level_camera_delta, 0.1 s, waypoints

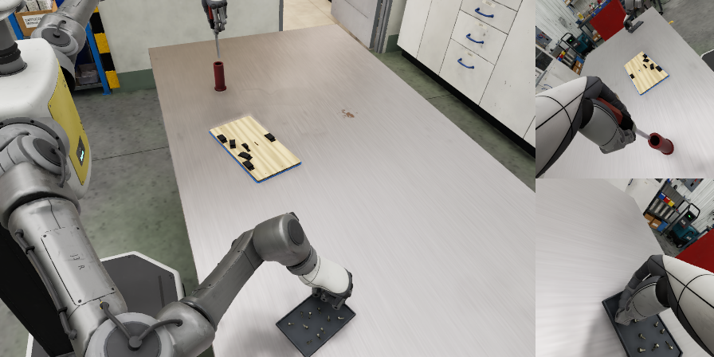R 134 784 468, 1 100 4, 97 0 -26, 0, tips 19 45 122, 20 57 123, 7 48 70, -11 46 62. L -190 548 1407, 2 100 2, -57 -1 82, 20, tips 16 -32 134, 20 -68 136, 5 -67 133, -11 -46 60. Base. Camera 794, 0 67 74, 100 0 0

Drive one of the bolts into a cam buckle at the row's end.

R500482508500487500501t500505498i500497498m500500500r500500500 L500499500500500500486t496457479i501527488m500517492r500501501 B500499500
